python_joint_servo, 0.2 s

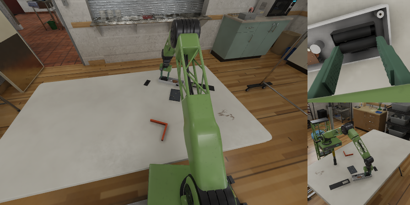R joints -7 56 76 2 51 -156, 1012 119 33, -5 3 -100, 33 94 1, 58. Torso joints 587. Base. Head 2 48. Camera 19 197 747, 67 2 -74, 3 -100 0
arm.servo_j([-0.119, 0.985, 1.328, 0.029, 0.885, -2.715])
arm.gripper.move(0.058)
torso.move(0.587)
base.move(0.000, 0.000, 0.000)
head.move(0.034, 0.836)

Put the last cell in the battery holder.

arm.servo_j([-0.119, 0.987, 1.327, 0.028, 0.884, -2.714])
arm.gripper.move(0.052)
